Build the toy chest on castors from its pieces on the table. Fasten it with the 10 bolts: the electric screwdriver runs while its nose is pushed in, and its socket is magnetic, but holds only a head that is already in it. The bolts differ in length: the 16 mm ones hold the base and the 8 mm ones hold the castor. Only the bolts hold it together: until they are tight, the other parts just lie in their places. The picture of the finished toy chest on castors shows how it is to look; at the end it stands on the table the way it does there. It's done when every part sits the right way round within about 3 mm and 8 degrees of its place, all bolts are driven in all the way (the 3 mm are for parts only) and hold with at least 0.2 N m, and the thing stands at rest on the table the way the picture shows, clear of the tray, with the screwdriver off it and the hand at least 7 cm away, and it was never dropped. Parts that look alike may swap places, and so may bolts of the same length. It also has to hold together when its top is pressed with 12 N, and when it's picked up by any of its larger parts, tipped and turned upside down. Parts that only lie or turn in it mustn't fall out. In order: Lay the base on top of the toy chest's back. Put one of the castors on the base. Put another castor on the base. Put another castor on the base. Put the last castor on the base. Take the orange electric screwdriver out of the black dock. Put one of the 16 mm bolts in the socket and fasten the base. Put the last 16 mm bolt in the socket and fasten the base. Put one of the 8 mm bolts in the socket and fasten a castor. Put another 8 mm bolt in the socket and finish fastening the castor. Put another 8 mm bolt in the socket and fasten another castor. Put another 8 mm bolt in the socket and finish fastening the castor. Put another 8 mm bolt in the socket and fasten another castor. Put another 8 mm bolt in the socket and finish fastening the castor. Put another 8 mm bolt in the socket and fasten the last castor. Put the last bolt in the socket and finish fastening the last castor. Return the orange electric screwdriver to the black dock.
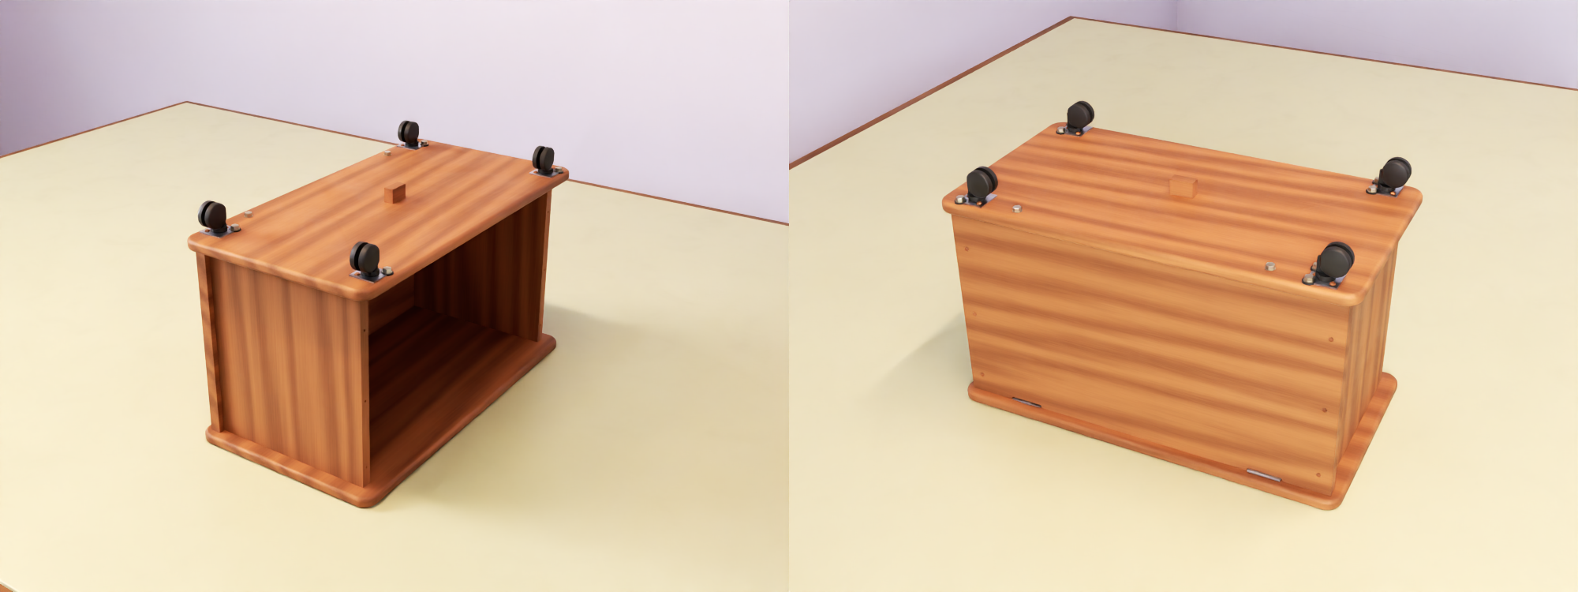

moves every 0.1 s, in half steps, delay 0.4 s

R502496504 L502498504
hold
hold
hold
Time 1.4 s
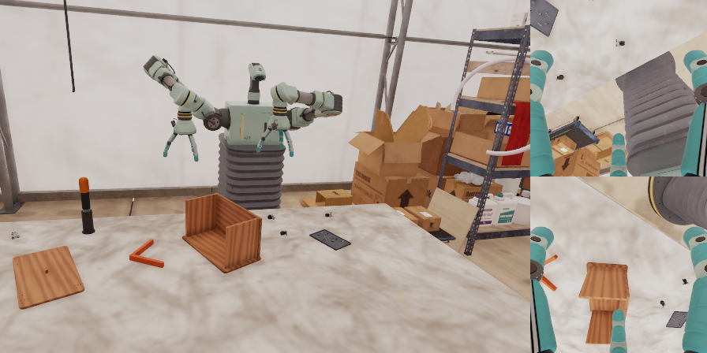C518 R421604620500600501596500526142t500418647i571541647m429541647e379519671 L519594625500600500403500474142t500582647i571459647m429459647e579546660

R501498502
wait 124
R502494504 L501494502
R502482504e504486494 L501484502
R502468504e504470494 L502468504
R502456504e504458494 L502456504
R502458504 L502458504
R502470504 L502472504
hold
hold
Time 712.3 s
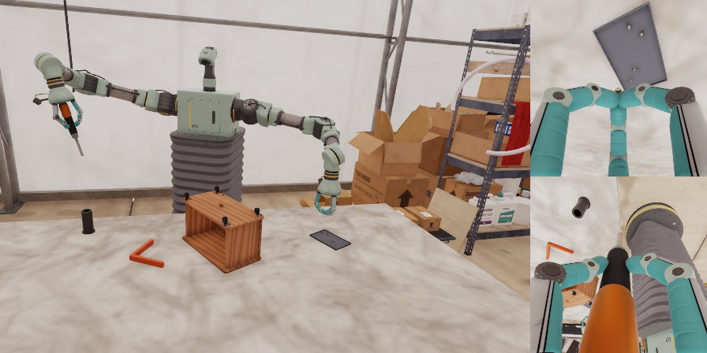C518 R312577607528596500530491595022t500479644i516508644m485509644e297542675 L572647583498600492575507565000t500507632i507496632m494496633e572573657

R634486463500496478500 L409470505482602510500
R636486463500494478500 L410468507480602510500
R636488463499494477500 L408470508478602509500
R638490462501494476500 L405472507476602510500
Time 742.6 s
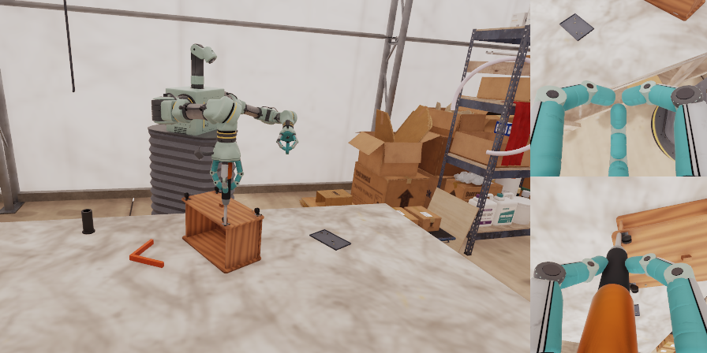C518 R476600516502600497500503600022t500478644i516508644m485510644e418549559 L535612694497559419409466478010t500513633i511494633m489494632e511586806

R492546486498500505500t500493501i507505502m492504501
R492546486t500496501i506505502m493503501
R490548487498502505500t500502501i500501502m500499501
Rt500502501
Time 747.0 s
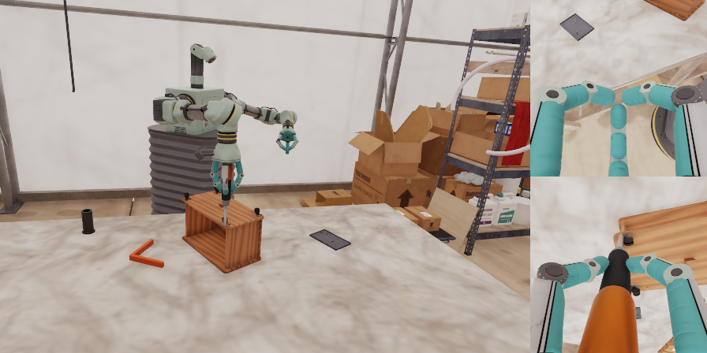C518 R476601516502600494500506600022t500480645i516509645m484510645e419550559 L535612695497559419409466478010t500513633i511494633m489494632e511586805

R491540493
R490532496499502503500
R491524499498502501500
R492514501
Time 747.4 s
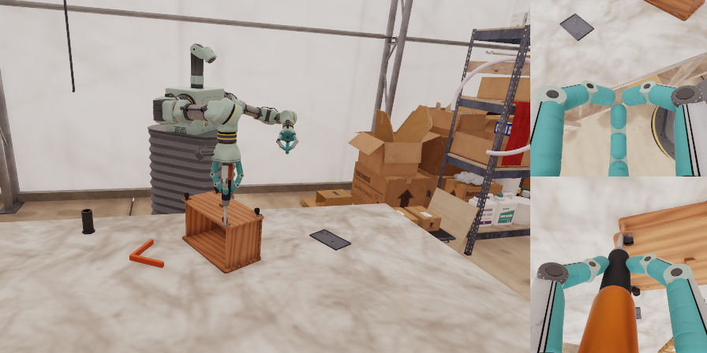C518 R476601516502600494500506600022t500480645i516509645m484510645e419550559 L535612695497559419409466478010t500513633i511494633m489494632e511586805

R494504500
R496496502500500500500
R496484502
R497470503
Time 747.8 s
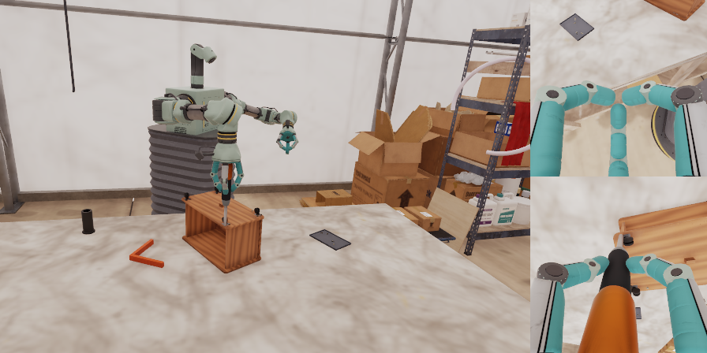C518 R476601516502600494501506600022t500480645i516509645m484510645e418550559 L536612695497559419409466478010t500513633i511494633m489494632e511586805

R497470503
R498474505m536478469
hold
hold
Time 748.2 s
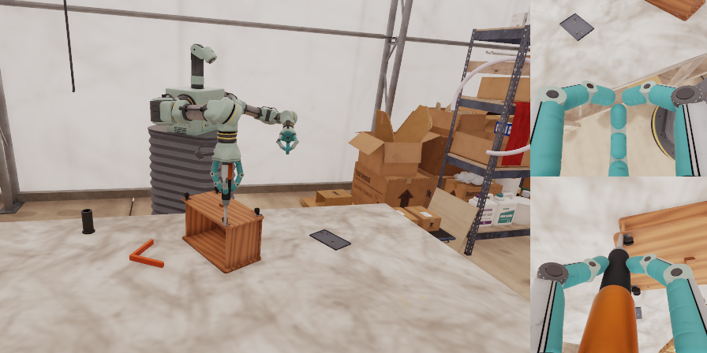C518 R476601516502600494501506600022t500480645i516509645m484510645e416549559 L536612694497559419409466478010t500513633i511494633m489494632e511586806

hold
hold
hold
hold
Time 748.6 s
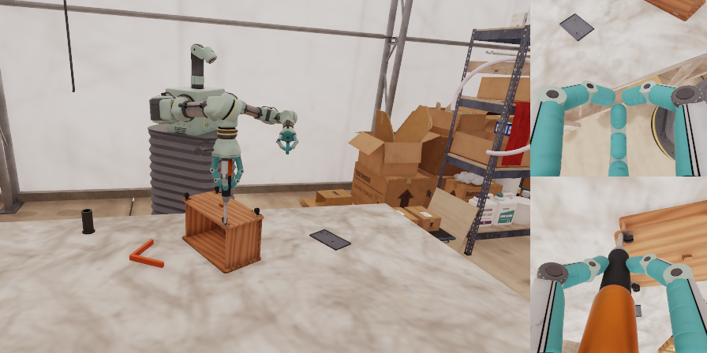C518 R476598516502600494501506600022t500480645i516509645m484510645e416548559 L536612694497559419409466478010t500513633i511494633m489494632e511586806

hold
hold
hold
hold
hold
hold
hold
Rm536479469
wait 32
Rm535478469
hold
hold
hold
Rt500530482
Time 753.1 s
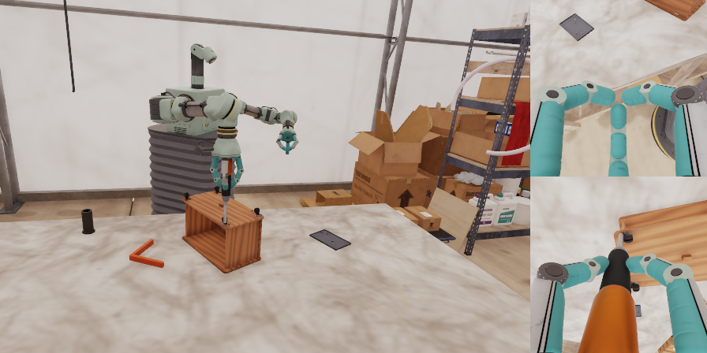C518 R476598516502600494501506600022t500480645i516509645m484510645e416548559 L536612694497559419409466478010t500513633i511494633m489494632e511586806

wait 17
Ri465479469m536479468
hold
hold
hold
hold
hold
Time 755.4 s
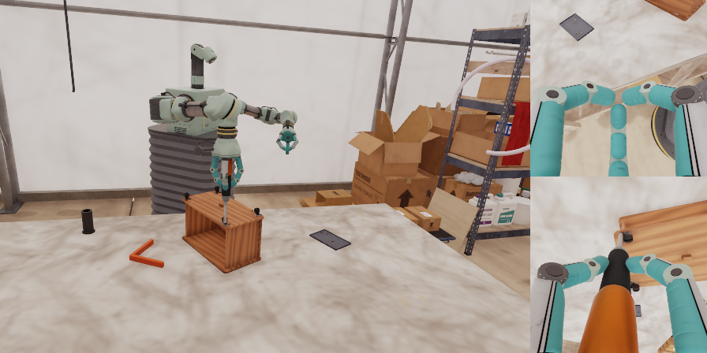C518 R476598516502600494501506600022t500479645i516509645m484510645e416548559 L536612694497559419409466478010t500513633i511494633m489494632e511586806

hold
hold
hold
hold
Ri465480469
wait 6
R497492503
R497486503
R497476503
R497454503
R498432505t500530481
R498416505
R500410504
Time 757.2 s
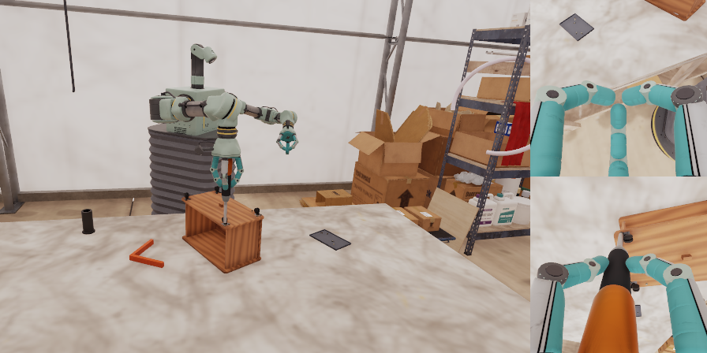C518 R476597516502600494501506600022t500479645i516508645m484510645e416548559 L536612694497559419409466478010t500513633i511494633m489494632e511586806

R500420504
R499434503
R497456503i465480470m535478469
R497474503
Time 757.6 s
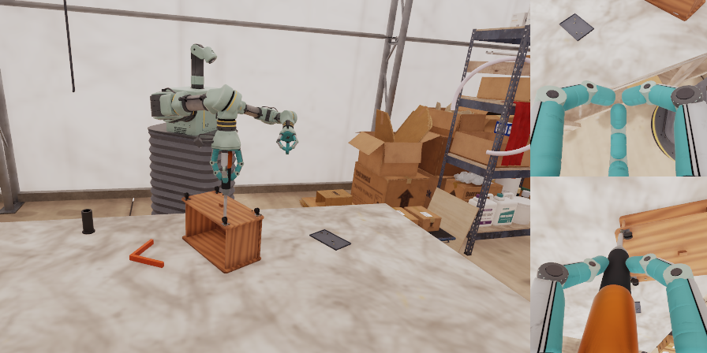C518 R476590516502600494501506600022t500479645i516508645m484510645e417544560 L535612694497559419409466478010t500513633i511494633m489494632e511586806

hold
hold
hold
hold
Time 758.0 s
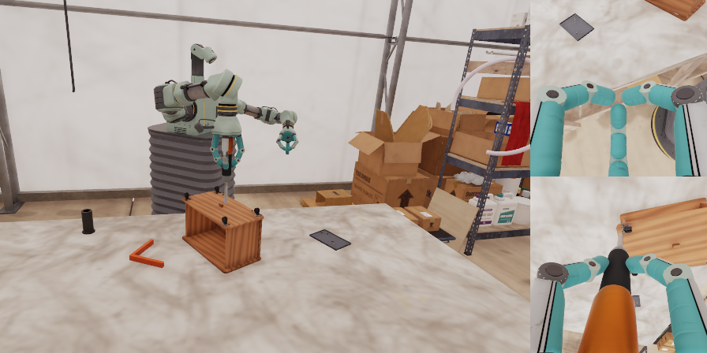C518 R476580516502600494501506600022t500479645i516508645m484510645e420538562 L536612694497559419409466478010t500513633i511494633m489494632e511586806

hold
B500501499
B501503493
B503508484
B506513474
B508518465
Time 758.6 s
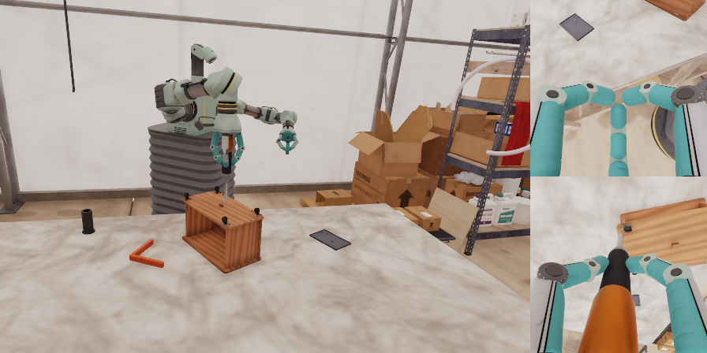C518 R476579516502600494501506600022t500479645i516509645m484510645e420538562 L536612694497559419409466478010t500513633i511494633m489494632e511586806

B510523455
B512527446
B515531438
B517534432
